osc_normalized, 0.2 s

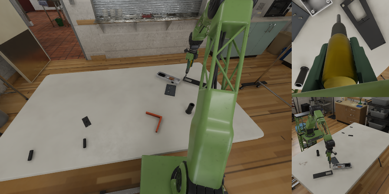R 898 -167 187, -7 -7 -100, 68 -74 0, 34. Base. Head 2 48. Camera 19 197 747, 67 2 -74, 3 -100 0

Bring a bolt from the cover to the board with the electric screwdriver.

[0.000, 0.000, 0.000, 0.000, 0.000, 0.000, 0.53, 0.000, 0.000, 0.000, 0.000, 0.000]
